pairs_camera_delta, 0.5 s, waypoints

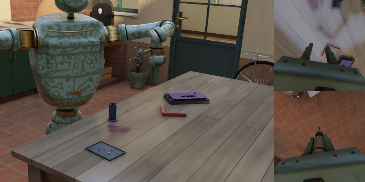R -622 39 1218, -5 95 30, 69 25 -68, 31. L 89 -63 1689, -5 95 30, -18 -31 93, 43. Base. Camera 692, 5 -95 -30

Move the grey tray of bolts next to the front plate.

R: position x=+1 y=-1 z=+0 rotation rx=-0.2 ry=-0.4 rz=-0.2 grip=-10 | L: position x=+0 y=+0 z=+0 rotation rx=-0.2 ry=-0.1 rz=+0.1 | base forward=+30 left=-63 turn_left=-1.4
